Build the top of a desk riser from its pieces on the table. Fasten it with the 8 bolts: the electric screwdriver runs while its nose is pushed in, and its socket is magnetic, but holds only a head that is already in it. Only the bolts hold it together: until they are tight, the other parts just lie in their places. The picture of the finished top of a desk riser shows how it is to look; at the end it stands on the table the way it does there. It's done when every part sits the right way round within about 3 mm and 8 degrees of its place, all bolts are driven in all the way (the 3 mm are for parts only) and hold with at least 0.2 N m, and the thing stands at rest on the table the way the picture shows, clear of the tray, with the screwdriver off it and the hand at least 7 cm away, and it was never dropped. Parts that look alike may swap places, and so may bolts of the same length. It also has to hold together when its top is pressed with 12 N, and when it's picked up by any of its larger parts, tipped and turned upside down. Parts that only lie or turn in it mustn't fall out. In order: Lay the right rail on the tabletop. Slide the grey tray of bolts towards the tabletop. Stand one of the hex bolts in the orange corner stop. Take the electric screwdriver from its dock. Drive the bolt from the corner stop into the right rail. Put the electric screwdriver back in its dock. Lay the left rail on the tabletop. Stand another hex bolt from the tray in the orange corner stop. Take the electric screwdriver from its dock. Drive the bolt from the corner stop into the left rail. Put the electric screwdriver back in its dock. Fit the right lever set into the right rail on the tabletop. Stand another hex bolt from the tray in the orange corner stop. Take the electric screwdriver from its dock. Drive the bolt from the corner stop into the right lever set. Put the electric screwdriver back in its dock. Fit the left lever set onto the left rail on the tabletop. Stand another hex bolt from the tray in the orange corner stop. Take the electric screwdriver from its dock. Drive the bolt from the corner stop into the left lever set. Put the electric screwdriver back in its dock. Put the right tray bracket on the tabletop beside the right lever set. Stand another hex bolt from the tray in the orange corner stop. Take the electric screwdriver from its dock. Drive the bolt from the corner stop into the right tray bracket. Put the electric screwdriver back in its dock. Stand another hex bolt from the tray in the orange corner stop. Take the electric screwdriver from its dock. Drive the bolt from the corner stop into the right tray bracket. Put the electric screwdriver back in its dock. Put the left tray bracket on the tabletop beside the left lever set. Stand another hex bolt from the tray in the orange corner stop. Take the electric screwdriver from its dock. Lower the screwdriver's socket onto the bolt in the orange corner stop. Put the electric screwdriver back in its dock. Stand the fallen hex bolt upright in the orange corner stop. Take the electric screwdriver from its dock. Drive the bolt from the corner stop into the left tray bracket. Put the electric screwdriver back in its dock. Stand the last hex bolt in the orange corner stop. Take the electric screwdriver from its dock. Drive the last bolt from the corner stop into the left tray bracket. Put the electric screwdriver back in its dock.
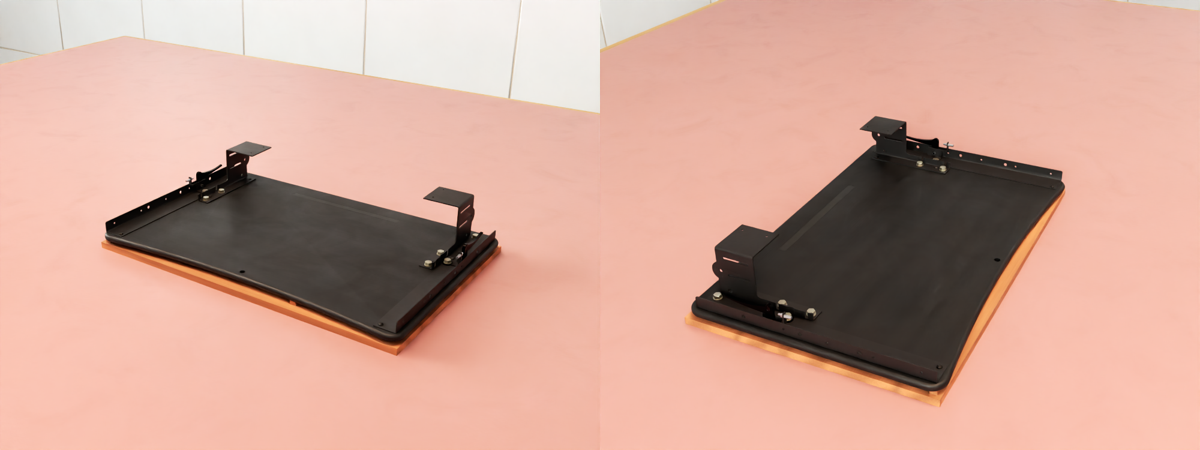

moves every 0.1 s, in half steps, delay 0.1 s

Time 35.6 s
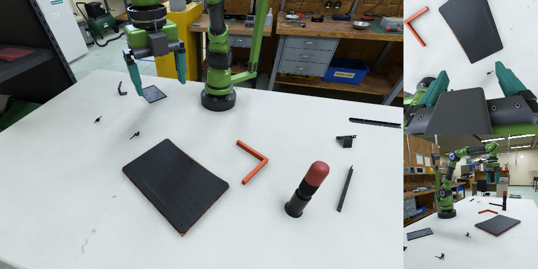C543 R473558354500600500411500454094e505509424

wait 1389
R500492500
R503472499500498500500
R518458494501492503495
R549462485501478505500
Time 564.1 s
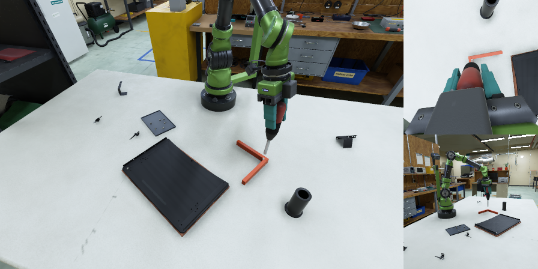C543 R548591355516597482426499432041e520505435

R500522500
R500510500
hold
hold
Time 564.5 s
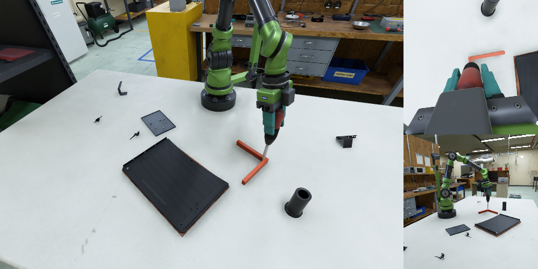C543 R548595355515597482426499432041e521505433

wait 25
R499500502498500499500
R499502502
R500502500
R500504500
hold
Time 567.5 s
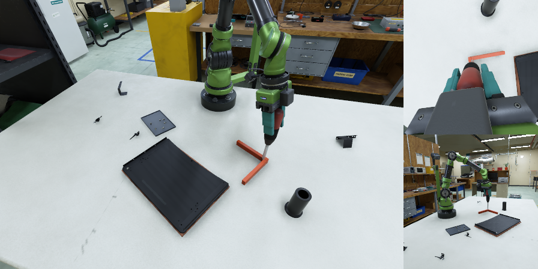C543 R548596355516597482426499432041e521505433

hold
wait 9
R502500501
R504502500
R504502500501508498500
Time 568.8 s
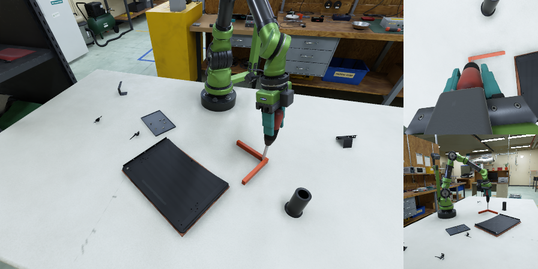C543 R549596355516597482426499432041e521505433

R503502499501520498500
R501502498501528498500
R500502500501530498500
R500502500499530497500
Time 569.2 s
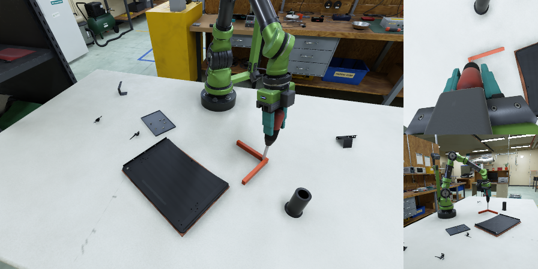C543 R549596355512597480417499445041e521505433

R502502501499530497500
R500502500501530498500
R500502500501530498500
R500502500501530498500
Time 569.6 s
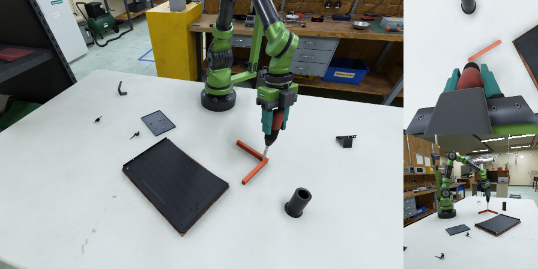C543 R548596355507597477406499466041e522505434

R502502501501530498500
R502502501499530497500
R500502500499530497500
R500502500501522498500
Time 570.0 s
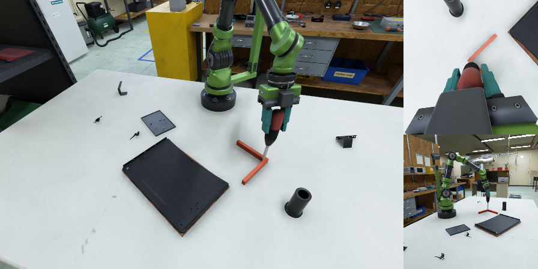C543 R548596355501597475401498488041e523505434

R503502499501510498500
hold
hold
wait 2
R500502500500496496500
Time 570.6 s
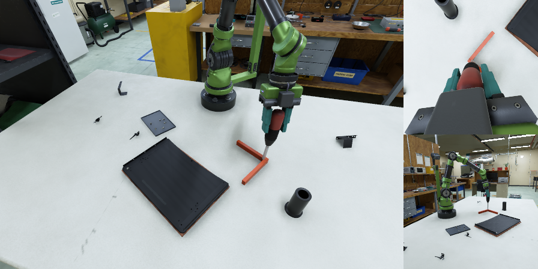C543 R548596355499597476400498496041e524505434

R502502501500484496500
R503502499501474498500
R504502500501470498500
R503502502501468498500
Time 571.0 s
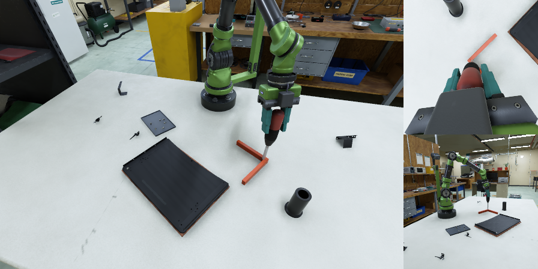C543 R548596355503597476401499483041e523505434

R503502502499468497500
R502502501501468498500
R503502499501468498500
R504502500501468498500
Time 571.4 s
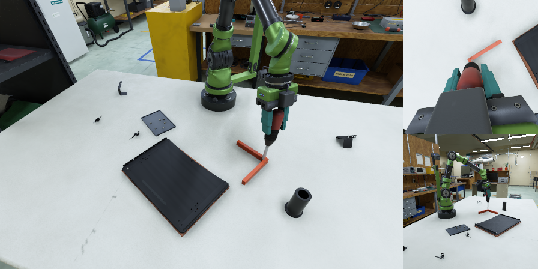C543 R548596355508597478408499461041e522505434

R503502502501468498500
R502498501501468498500
R502498501501468498500
R502498501501472498500
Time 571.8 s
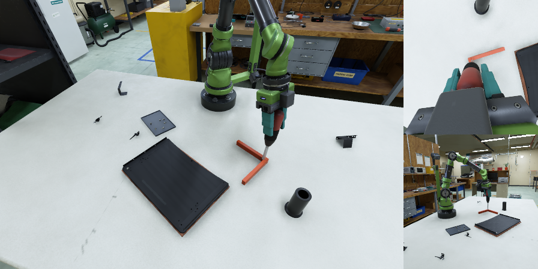C543 R549597355513597480420499440041e521505433

hold
R502498501501496498500
hold
hold
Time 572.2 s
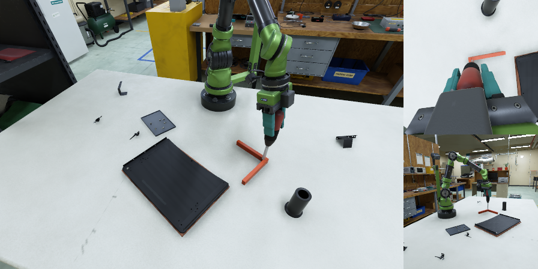C543 R549597355515597482426499432041e521506432

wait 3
R502494501
R502486501
R502474501
R500468500
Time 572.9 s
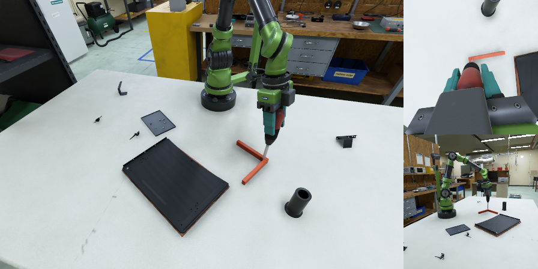C543 R549595355515597482426499432041e521505433

R498466499
R498468499
R500476500
R501484498
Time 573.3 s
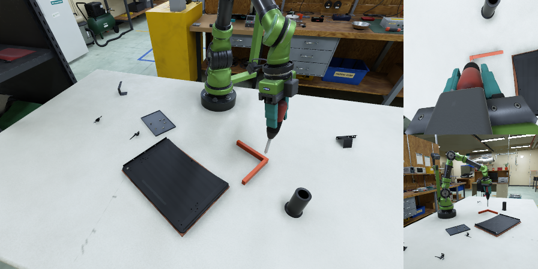C543 R549588355516597482426500432041e520505435

hold
hold
hold
hold
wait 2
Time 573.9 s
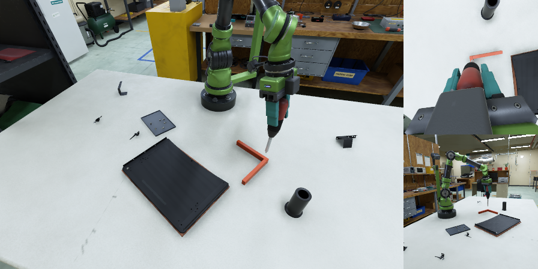C543 R549587355516597482426500432041e520505436

hold
hold
hold
hold
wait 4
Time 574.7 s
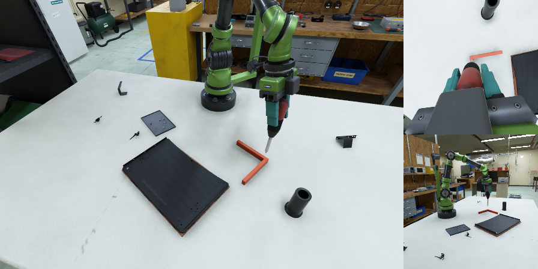C543 R549587355516597482426500432041e520505436

hold
hold
hold
hold
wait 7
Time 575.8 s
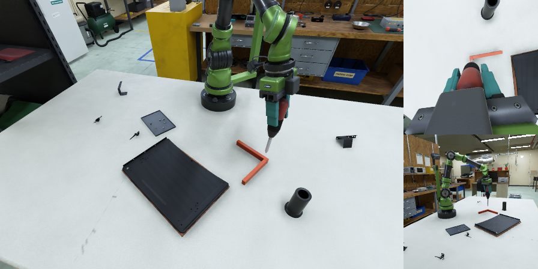C543 R549587355516597482426500432041e520505436

hold
hold
hold
hold
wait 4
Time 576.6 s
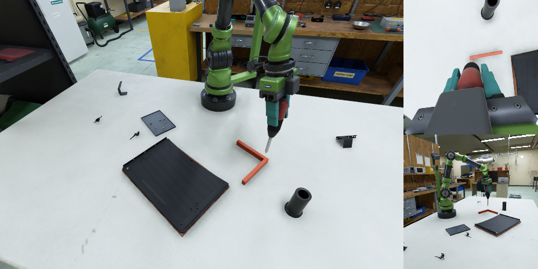C543 R549587355516597482426500432041e520505436

hold
hold
hold
hold
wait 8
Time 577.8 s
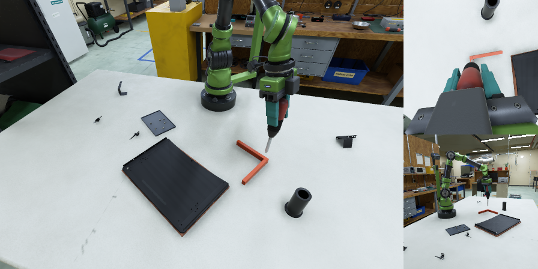C543 R549587355516597482426500432041e520505436

hold
hold
hold
hold
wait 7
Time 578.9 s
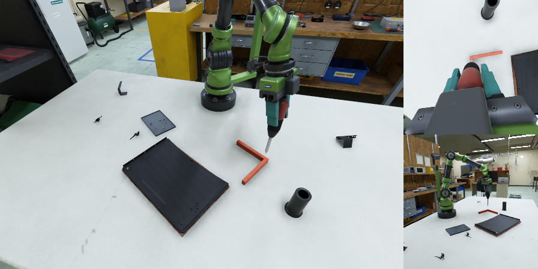C543 R549587355516597482426500432041e520505436

hold
hold
hold
hold
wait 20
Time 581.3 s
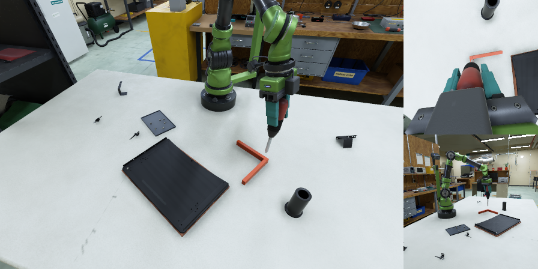C543 R549587355516597482426500432041e520505436

hold
hold
hold
hold
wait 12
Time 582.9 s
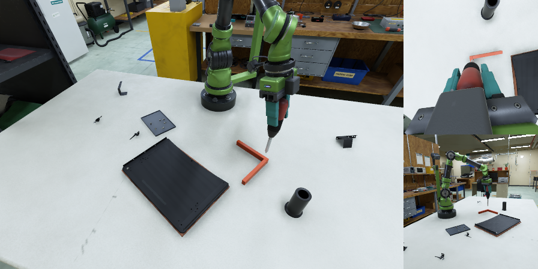C543 R549587355516597482426500432041e520505436

hold
hold
hold
hold
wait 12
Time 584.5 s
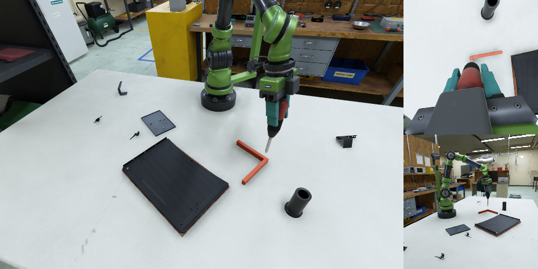C543 R549587355516597482426500432041e520505436

hold
hold
hold
hold
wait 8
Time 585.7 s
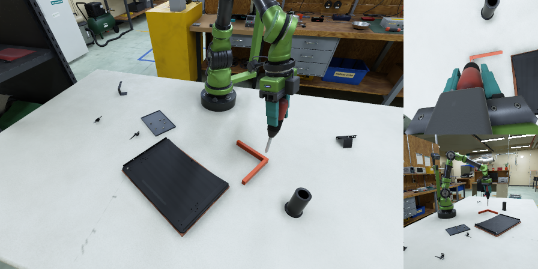C543 R549587355516597482426500432041e520505436

hold
hold
R491490495500502500500
R480480483500506500500
R460478469498512499500
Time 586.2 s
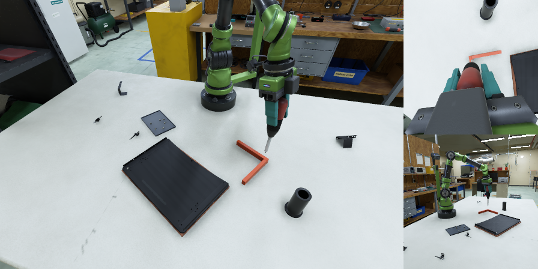C543 R548586354516597482426500433041e520505436

R441480455500520500500
R430482446500524500500
R425486443499524502500
R423490442499524502500
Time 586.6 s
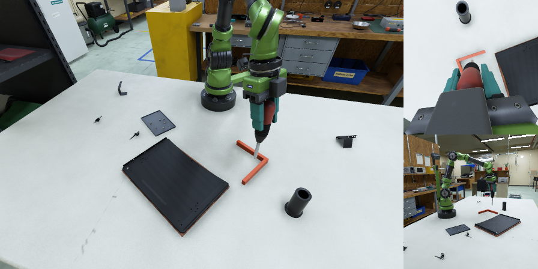C543 R535582344513597480416500445041e519506431

R424492440500526500500
R424494440498526499500
R426496441497526501500
R425498443499526502500
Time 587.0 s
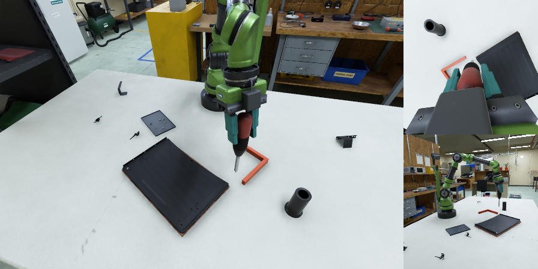C543 R518581330509597478407500463041e518509421

R427500444500524500500
R425504443498524499500
R421508441499526502500
R421512441499526502500
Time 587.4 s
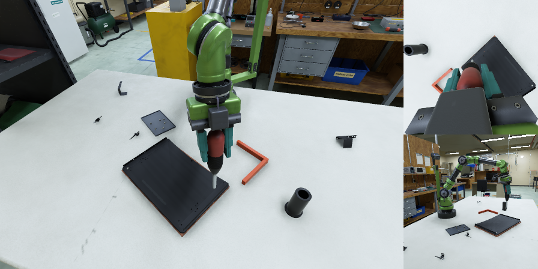C543 R501582317504597476402500481041e514516409

R425516443498524499500
R433516448498522499500
R445514455499518502500
R460514466499512502500
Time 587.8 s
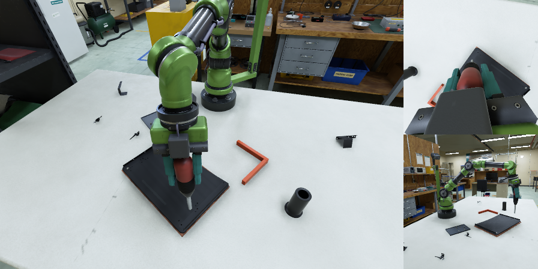C543 R486586305500597476400500499041e508528395

R477518479497508501500
R489514491
R497504498500502500500
hold
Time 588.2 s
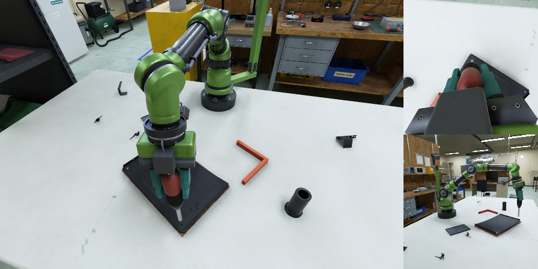C543 R481589301498597475400499504041e505534390

hold
hold
hold
hold
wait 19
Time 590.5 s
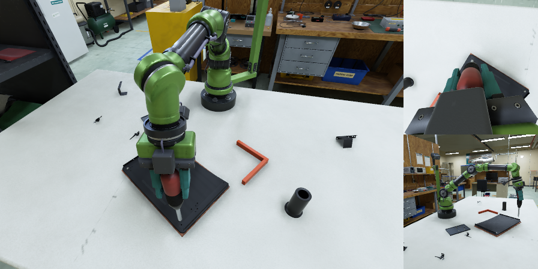C543 R481589301498597476400499504041e505534390

hold
hold
hold
hold
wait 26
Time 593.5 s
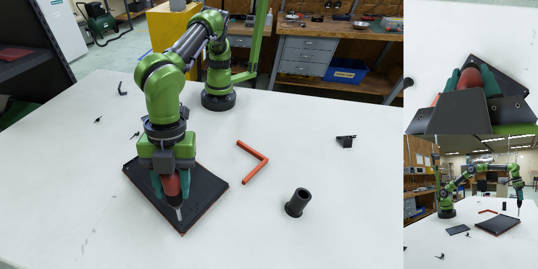C543 R481589301498597476400499504041e505534390

R500506500
R500520500
R500526500500498500500
R500522500
R500512500
